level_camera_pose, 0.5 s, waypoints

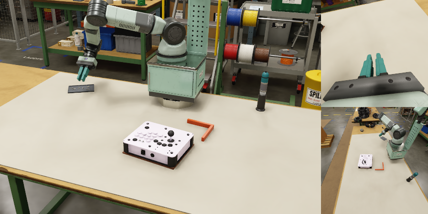R -419 708 1742, -24 62 -75, -96 -1 30, 13. Camera 829, 0 45 89, 100 0 0
R395677685476562425404499530013

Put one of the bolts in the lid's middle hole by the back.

R384694717474547416405500530013
